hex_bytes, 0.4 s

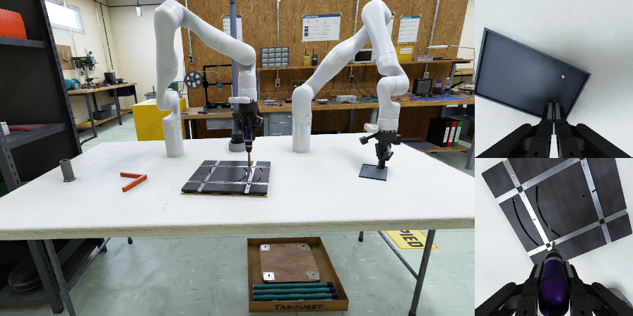R 35 270 1059, 0 100 -1, -83 0 56, 31. L 580 402 1017, 0 100 0, 12 0 99, 2. Camera 430, -1 33 94, 100 4 0

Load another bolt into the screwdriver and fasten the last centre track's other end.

7FC7F97C4800800800C0C819800780800800800FFF
